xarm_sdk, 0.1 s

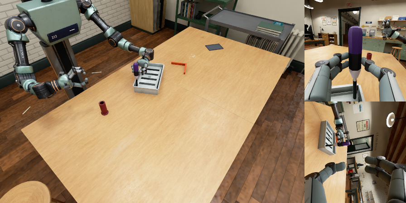R 583 -155 276, 35 94 4, 11 -8 99, 40, tips 0 -29 129, 12 28 131, -12 28 131. L 673 144 170, 33 -94 2, -94 -33 2, 24, tips 0 21 146, 12 -21 146, -12 -20 146. Base. Camera 1371 -516 877, -45 53 -72, 77 64 -1
right.set_servo_cartesian([583.5, -155.1, 275.7, 87.8, -7.6, 159.8])
right.set_gripper_position(270)
right.move_thumb(0.0, -29.2, 129.2)
right.move_index(11.5, 27.9, 130.5)
right.move_middle(-11.5, 28.1, 130.7)
left.set_servo_cartesian([673.3, 144.4, 169.7, 40.8, -88.7, 68.6])
left.set_gripper_position(163)
left.move_thumb(0.0, 20.6, 145.6)
left.move_index(11.5, -21.2, 146.5)
left.move_middle(-11.5, -20.4, 145.7)
base.move(0.0, 0.0, 0.0)

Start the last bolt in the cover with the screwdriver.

right.set_servo_cartesian([583.5, -155.1, 275.7, 87.9, -7.6, 159.8])
right.set_gripper_position(273)
right.move_thumb(0.0, -29.2, 129.1)
right.move_middle(-11.5, 28.2, 130.6)
left.set_servo_cartesian([673.4, 144.5, 170.4, 19.8, -88.7, 89.6])
left.set_gripper_position(63)
left.move_thumb(0.0, -2.7, 135.7)
left.move_index(11.5, -0.7, 138.5)
left.move_middle(-11.5, -5.5, 141.4)
base.move(0.1, 0.0, 0.0)
